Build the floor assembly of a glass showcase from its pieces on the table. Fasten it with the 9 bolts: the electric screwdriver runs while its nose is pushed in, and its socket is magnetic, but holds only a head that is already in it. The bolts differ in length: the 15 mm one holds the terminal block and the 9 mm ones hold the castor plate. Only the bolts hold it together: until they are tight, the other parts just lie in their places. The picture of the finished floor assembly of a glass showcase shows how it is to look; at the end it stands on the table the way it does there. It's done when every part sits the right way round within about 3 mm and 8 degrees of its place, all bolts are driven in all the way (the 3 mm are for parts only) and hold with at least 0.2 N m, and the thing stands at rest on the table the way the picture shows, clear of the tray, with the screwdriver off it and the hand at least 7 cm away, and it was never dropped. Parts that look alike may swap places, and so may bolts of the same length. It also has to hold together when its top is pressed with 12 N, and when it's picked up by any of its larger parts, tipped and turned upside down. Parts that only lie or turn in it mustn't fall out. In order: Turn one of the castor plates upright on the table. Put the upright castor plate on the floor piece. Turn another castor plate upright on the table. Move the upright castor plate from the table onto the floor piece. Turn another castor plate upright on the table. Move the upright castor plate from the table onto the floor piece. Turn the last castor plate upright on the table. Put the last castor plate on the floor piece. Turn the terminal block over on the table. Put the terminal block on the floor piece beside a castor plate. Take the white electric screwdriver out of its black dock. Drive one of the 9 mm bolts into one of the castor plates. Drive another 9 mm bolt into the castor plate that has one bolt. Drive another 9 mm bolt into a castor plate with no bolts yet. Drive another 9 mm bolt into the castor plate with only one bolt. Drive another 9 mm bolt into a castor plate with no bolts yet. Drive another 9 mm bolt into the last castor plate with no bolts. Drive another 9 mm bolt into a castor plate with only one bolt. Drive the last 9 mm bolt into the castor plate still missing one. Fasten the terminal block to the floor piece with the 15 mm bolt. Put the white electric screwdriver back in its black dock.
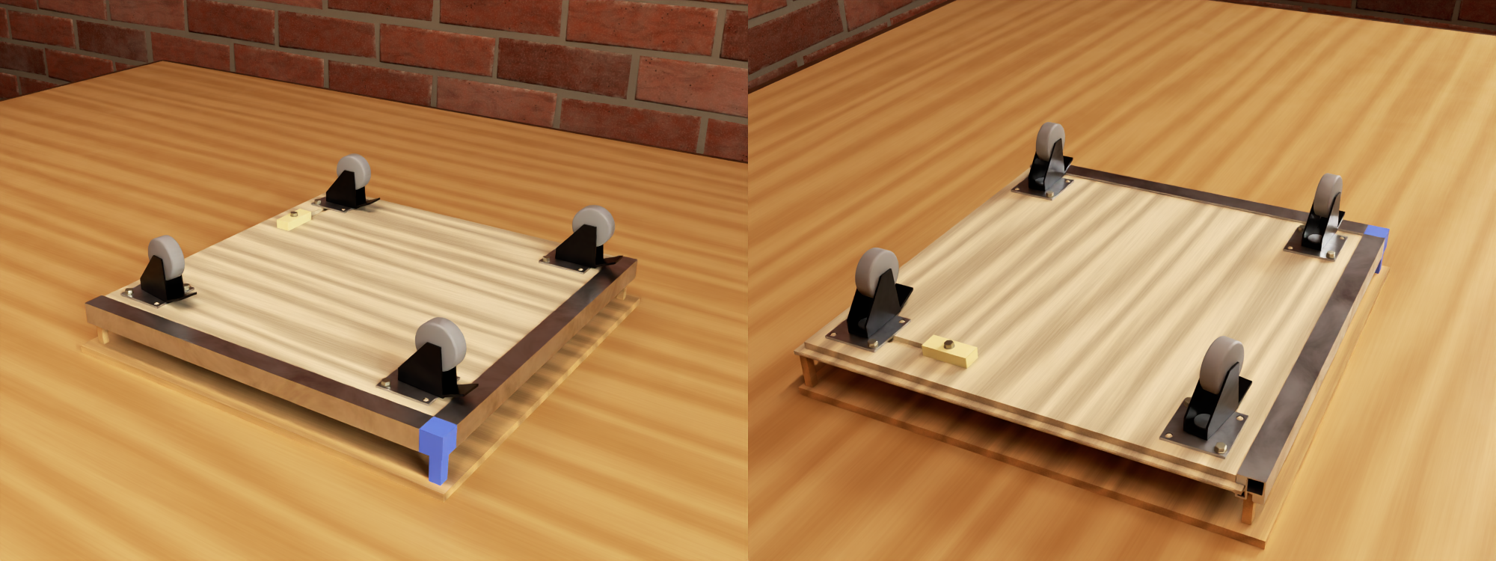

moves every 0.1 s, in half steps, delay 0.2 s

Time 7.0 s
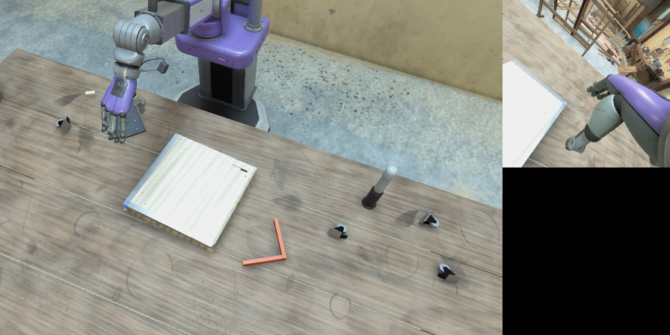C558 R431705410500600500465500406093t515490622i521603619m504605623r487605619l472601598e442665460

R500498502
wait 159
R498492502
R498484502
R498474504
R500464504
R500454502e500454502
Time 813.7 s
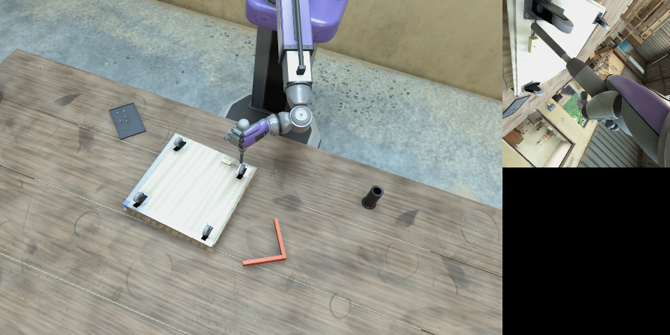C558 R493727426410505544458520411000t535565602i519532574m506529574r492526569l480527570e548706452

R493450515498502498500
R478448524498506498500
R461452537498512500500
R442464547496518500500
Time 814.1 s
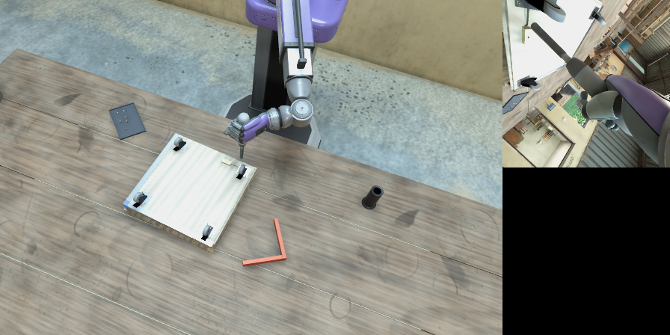C558 R492718428411506545457519412000t535565602i519532574m506529574r492526569l480527570e546699455

R427480556496524500500
R423490558496528500500
R423496558496528500500l502499480
R423502558496528500500
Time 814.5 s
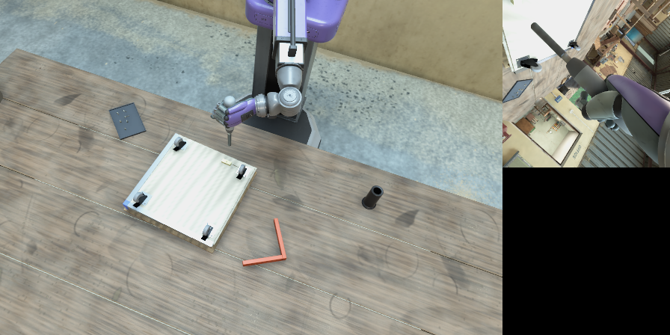C558 R480712439418506557445518419000t535565602i519532574m506529574r492526569l480527570e535695457

R419504557498528500500
R417504557498530498500
R417504557498530498500
R421508558498528500500
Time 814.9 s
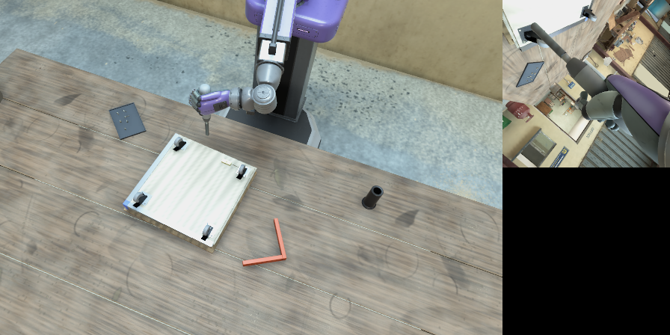C558 R463713452432507573429516432000t535565602i519532574m506529574r492526569l480527570e519695458

R425512556498528500500
R425514552498530500500
R424514550498528500500
R422516550500528500500r499502483
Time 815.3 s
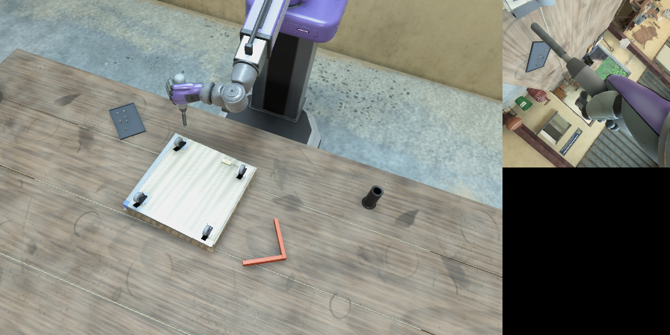C558 R447715464449508586416516449000t535565602i519532574m506529574r492526569l480527570e502697458

R422518550500528500500
R420520547498528500500l503500480
R422520546498526498500
R424524546500526498500
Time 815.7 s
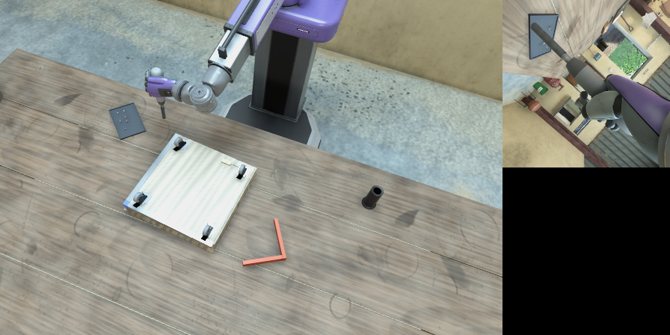C558 R431719475469507595407516468000t535565602i519532574m506529574r491526569l480527570e481701458

R426530546500526500500
R426534546500526500500
R430532544500524498500
R428534542500522498500
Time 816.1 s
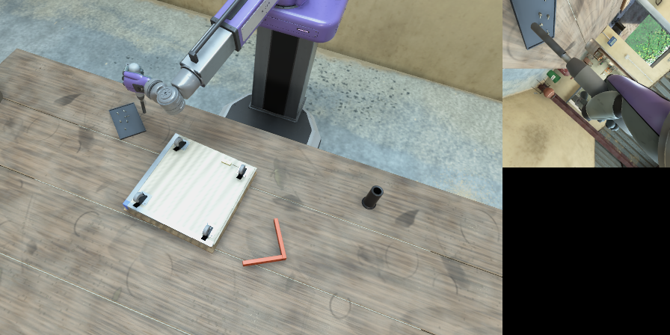C558 R416725485489507599402517488000t535565602i519532574m506529574r491526569l480527570e460707458

R427538538500520500500
R439534531500518500500
R460524521500512500500l502499480
R481512512r500502483
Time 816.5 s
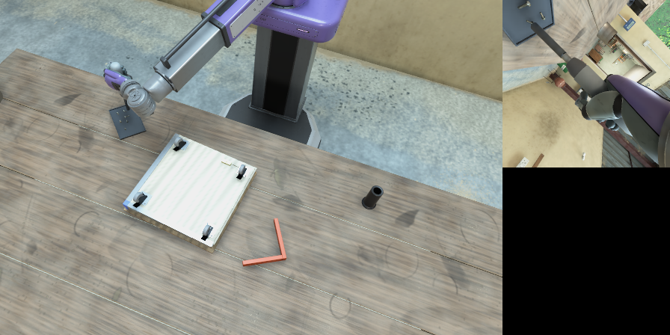C558 R401733494506505600402518505000t535565602i519532574m506529574r491526569l480527570e440715460

R494504505498500500500
hold
R502498500498500500500
hold
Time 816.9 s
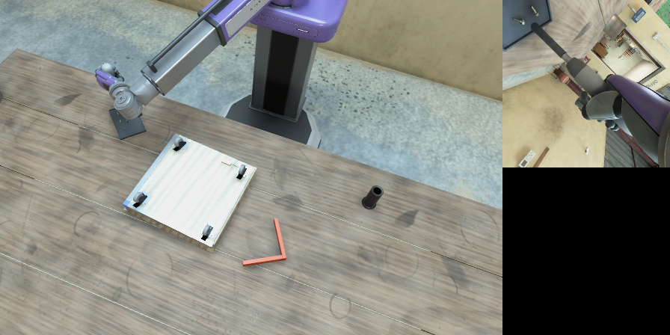C558 R397736496510505599402518509000t535565602i519532574m506529574r492526569l480527570e436717460

hold
Rl503500480
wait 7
R500496502t498503499l502499480
hold
hold
hold
hold
Rt499502498
hold
hold
hold
hold
Rl503500480
hold
hold
hold
hold
Rt499502500
hold
hold
Rt499502499l502499480
hold
hold
hold
hold
R504500502
R509504507500500500500
R511506509t498502498
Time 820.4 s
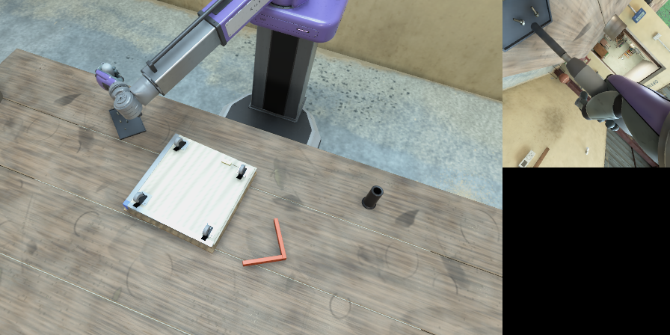C558 R397736496510505599402518509000t536565602i519532574m506529574r492526569l480527570e437717460

R507508507
R504508502
R500506500t499502499
R500502498
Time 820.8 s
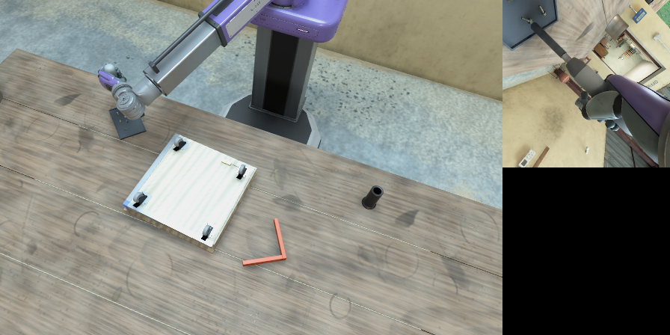C558 R399738497510504599402518509000t535565601i519532574m506529574r492526569l480527570e438719461

R502500500l503500479
R502500502498496500500
R500500504498484500500
R500500504500472498500
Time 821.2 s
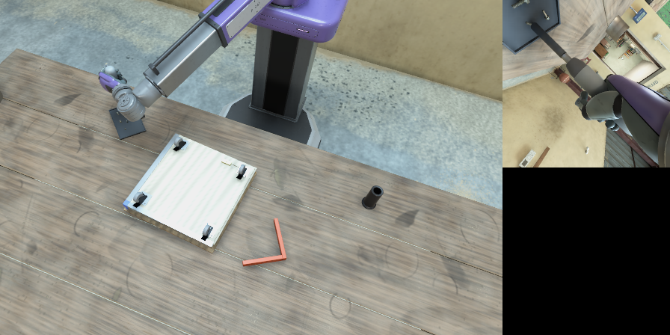C558 R399739496510504599402518509000t535565601i519532574m506529574r492526569l480527570e438720461

R500500504500466498500
R498500504500464500500
R496500504500464500500
R496500504500464500500r499503484
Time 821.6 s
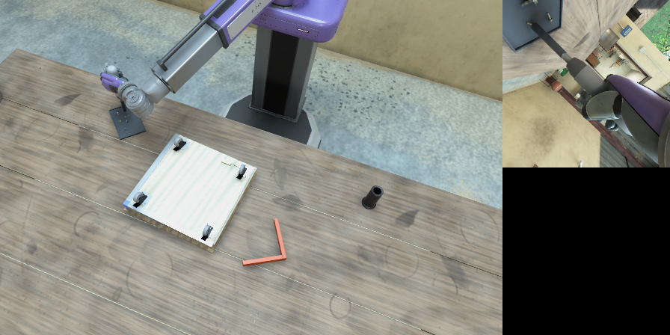C558 R398739497490505599402518489000t535565601i519532574m506529574r492526569l480527570e447719468

R496500506500464500500l502499480
R496500504500464500500
R496500502500464500500
R496500502500466498500
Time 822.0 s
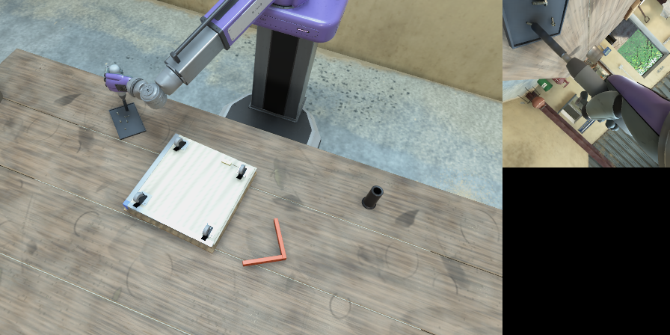C558 R395739497465505594408518465000t535565601i519532574m506529574r491526569l480527570e456718478

R498498502502466498500
R498498500502464500500
R498498498500464500500l503500480
R500498500500470500500
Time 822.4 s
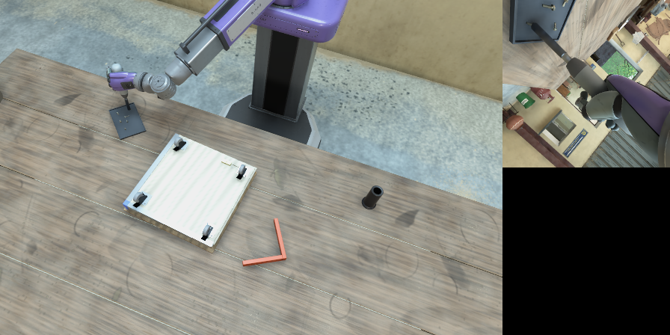C558 R394739496443504582420518443000t535565601i519532574m506529574r491526569l480527570e462718488

R506498502
R508498505r500503483
R506498502498498498500
hold
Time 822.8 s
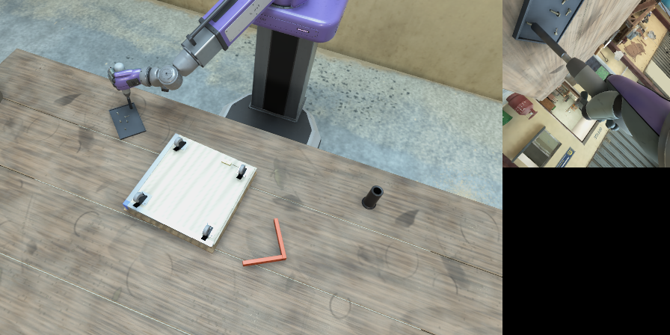C558 R394739496430504572430518431000t535565601i519532574m506529574r491526569l480527570e465717494

hold
Rt499501500
R502496500
R502492500
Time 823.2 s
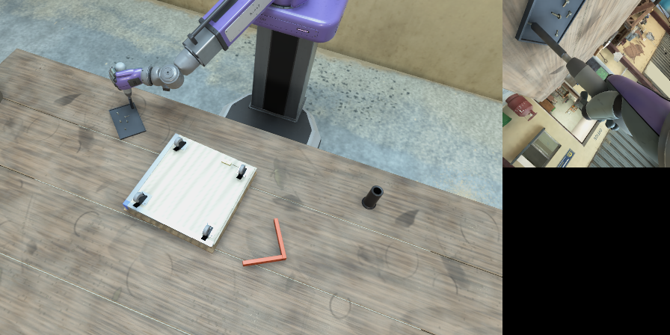C558 R394739496430505571431518430000t535565601i519532574m506529574r492526569l480527570e465717494

R500486500
R502486502500504500500t499502499
R506488504498512502500
R508492505498520502500
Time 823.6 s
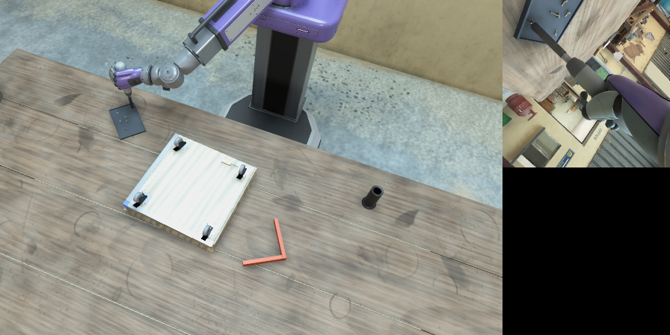C558 R394737496430504571430518431000t535565602i519532574m506529574r492526569l480527570e465716494

R508494505498528502500
R508496503498532502500
R508500505498534500500
R506502504500534498500
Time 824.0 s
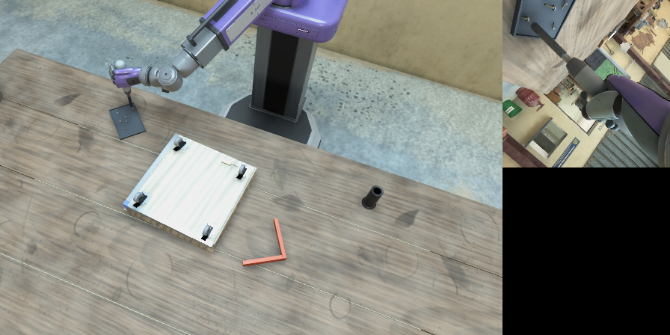C558 R396736497442504582420516443000t535565602i519532574m506529574r492526569l480527570e463716487

R504502502500534498500l502499480
R504500500498532498500
R504502498498528496500
R502502498500520496500
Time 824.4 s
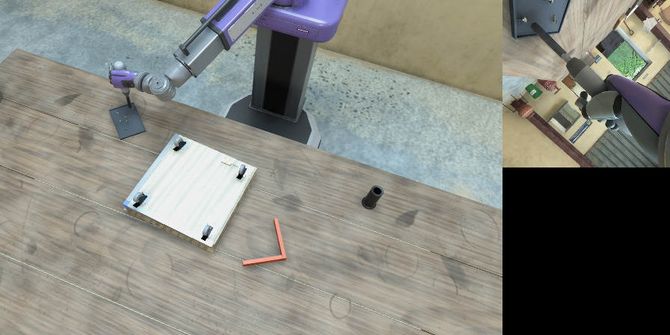C558 R398737498464504593408517464000t535565602i519532574m506529574r492526569l480527570e457717477

R500500500500510498500
Rt499502498
hold
hold
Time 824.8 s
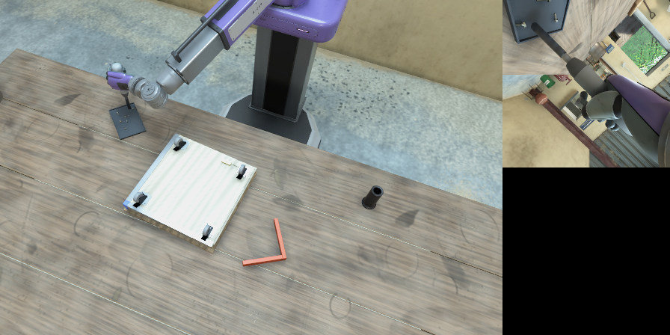C558 R399737498475504597405519475000t535565602i519532574m506529574r492526569l480527570e454717473

Rt499502499l503500480
hold
hold
hold
Rt499502500
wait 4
Rl502499480
hold
hold
Rt498502498
hold
hold
hold
Rt499502499
hold
hold
hold
Rr499502484
hold
Rt499502500
hold
hold
Rl503500479
hold
hold
Rt499502498
hold
hold
R502500500
R502506500r500503484
R502506500l502499480
R502502502
R504498502
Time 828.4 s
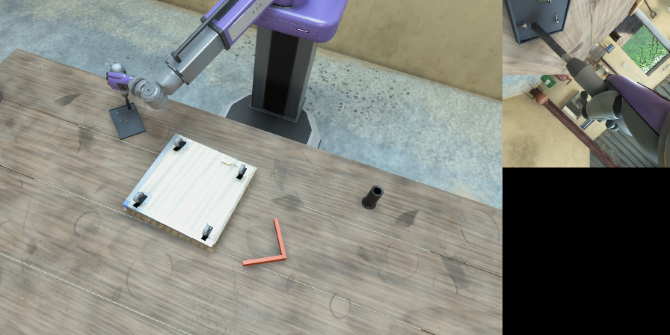C558 R399739498475504597405519475000t535565601i519532574m506529574r492526569l480527570e454718473

R506498504
R506498504
R506498504l503500480
hold
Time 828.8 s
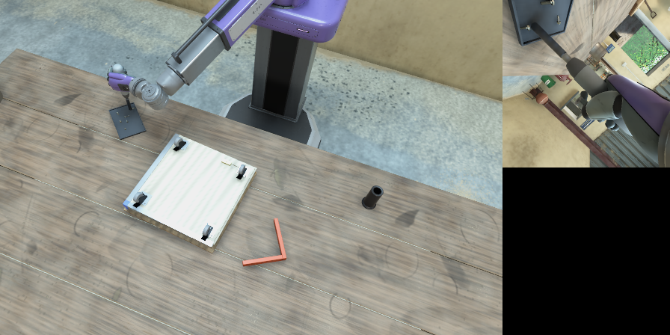C558 R400739498475504597405519475000t535565601i519532574m506529574r492526569l480527570e454719473

R504496502
R504492502
R504490504
R503492506
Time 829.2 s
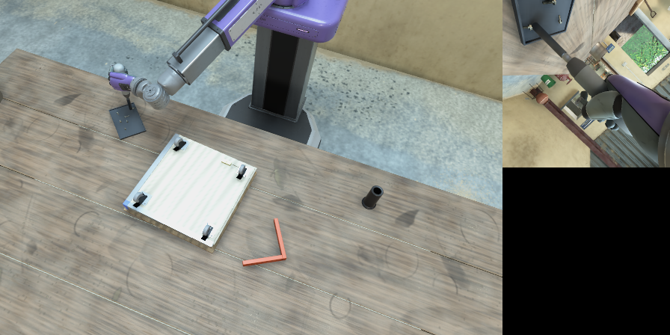C558 R400739498475504597405518475000t535565601i519532574m506529574r492526569l481527570e455718474

R503494506
R504494504l502499480
R506494504
R506496504t498502500
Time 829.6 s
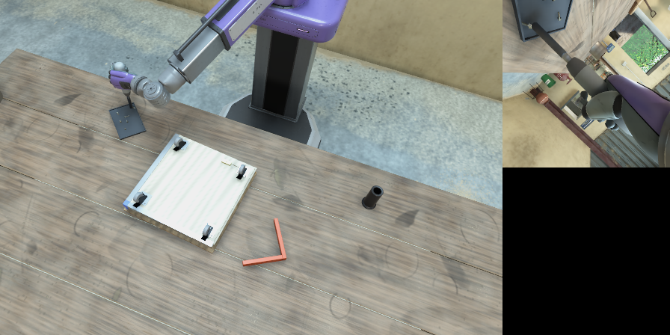C558 R401737499475504597405518475000t535565601i519532574m506529574r492526569l481527570e456717475

R506498504r499502484
R504498502
R504498500
hold
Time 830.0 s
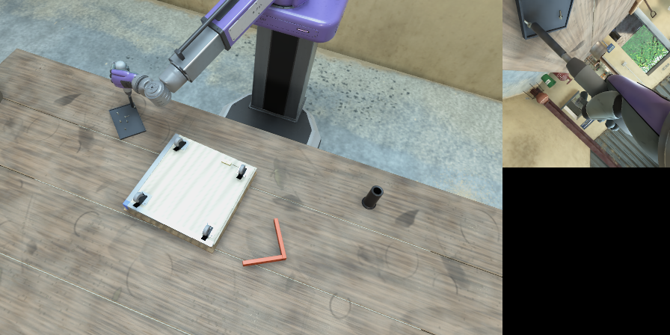C558 R402737500475504597405519475000t535565602i519532574m506529574r492526569l480527570e457717475

Rt499502498
hold
hold
Rt499502499
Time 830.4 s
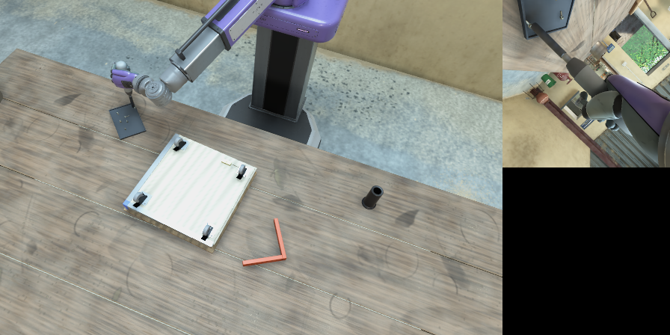C558 R402737500475504597405519475000t535565602i519532574m506529574r491526569l480527570e457717475

hold
hold
Rl503500480
hold
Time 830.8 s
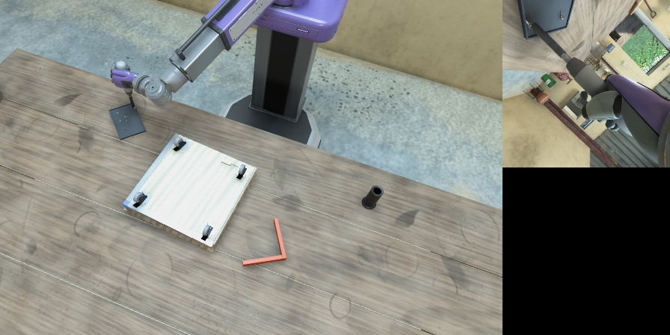C558 R402737500475504597405519475000t535565602i519532574m506529574r491526569l480527570e457717475

Rr500503484
hold
hold
hold
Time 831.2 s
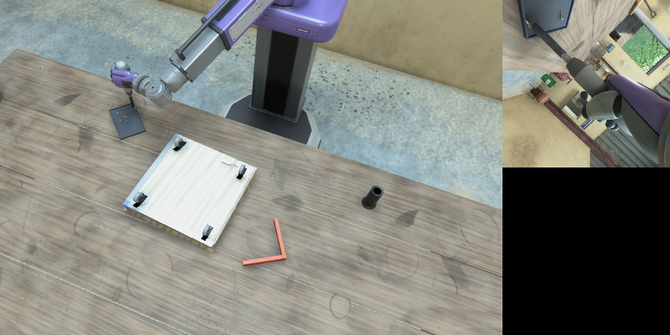C558 R402737500475504597405519475000t535565602i519532574m506529574r492526569l480527570e457717475

hold
hold
Rl502499480
hold
